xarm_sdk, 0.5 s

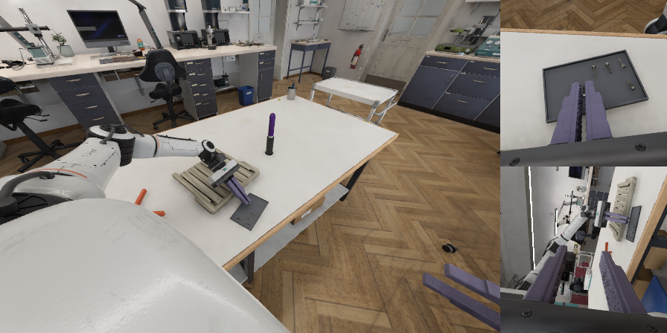R 433 -177 979, 0 100 0, 0 0 -100, 46. L 445 319 792, 2 -76 -64, -100 -2 0, 6. Base. Head 38 42. Camera 136 52 1348, 58 46 -67, 62 -78 0
right.set_servo_cartesian([433.0, -176.5, 979.4, -90.1, -0.3, 0.1])
right.set_gripper_position(306)
left.set_servo_cartesian([444.5, 318.9, 791.6, -180.0, -49.8, -88.8])
left.set_gripper_position(40)
base.move(0.0, 0.0, 0.0)
head.move(38.4, 42.2)

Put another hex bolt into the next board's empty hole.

right.set_servo_cartesian([432.8, -176.7, 979.6, -90.1, -0.3, 0.1])
left.set_servo_cartesian([439.6, 405.7, 826.7, -180.1, -26.4, -88.6])
left.set_gripper_position(24)
head.move(38.5, 42.2)
